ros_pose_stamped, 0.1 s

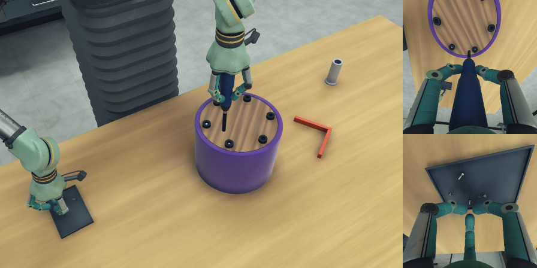R 453 -428 23, -2 -15 -99, 78 -62 7, 11, tips 0 -14 133, 12 7 133, -12 7 132. L 607 43 368, 1 -1 -100, 71 71 0, 22, tips 0 19 147, 19 -12 147, -13 -7 146. Base. Camera 1130 -341 973, -56 34 -76, 51 86 0
right_pose: {position: {x: 0.4530, y: -0.4280, z: 0.0232}, orientation: {x: 0.898, y: 0.434, z: -0.042, w: 0.061}}
right_gripper: {position: 0.0114}
right_thumb: {thumb_x: 0.0000, thumb_y: -0.0136, thumb_z: 0.1326}
right_index: {index_x: 0.0121, index_y: 0.0071, index_z: 0.1325}
right_middle: {middle_x: -0.0116, middle_y: 0.0067, middle_z: 0.1323}
left_pose: {position: {x: 0.6071, y: 0.0434, z: 0.3681}, orientation: {x: 0.382, y: 0.924, z: -0.001, w: 0.006}}
left_gripper: {position: 0.0219}
left_thumb: {thumb_x: 0.0000, thumb_y: 0.0192, thumb_z: 0.1467}
left_index: {index_x: 0.0194, index_y: -0.0120, index_z: 0.1472}
left_middle: {middle_x: -0.0129, middle_y: -0.0072, middle_z: 0.1460}
base: {forward: 0.0000, left: 0.0000, turn_left: 0.000}

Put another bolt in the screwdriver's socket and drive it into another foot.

right_pose: {position: {x: 0.4518, y: -0.4288, z: 0.0131}, orientation: {x: 0.899, y: 0.432, z: -0.042, w: 0.061}}
right_gripper: {position: 0.0111}
right_thumb: {thumb_x: 0.0000, thumb_y: -0.0137, thumb_z: 0.1326}
right_index: {index_x: 0.0118, index_y: 0.0065, index_z: 0.1325}
right_middle: {middle_x: -0.0111, middle_y: 0.0060, middle_z: 0.1321}
left_pose: {position: {x: 0.6071, y: 0.0434, z: 0.3691}, orientation: {x: 0.382, y: 0.924, z: 0.000, w: 0.005}}
left_gripper: {position: 0.0072}
left_thumb: {thumb_x: 0.0000, thumb_y: -0.0068, thumb_z: 0.1320}
left_index: {index_x: -0.0116, index_y: 0.0100, index_z: 0.1232}
left_middle: {middle_x: 0.0157, middle_y: 0.0072, middle_z: 0.1240}
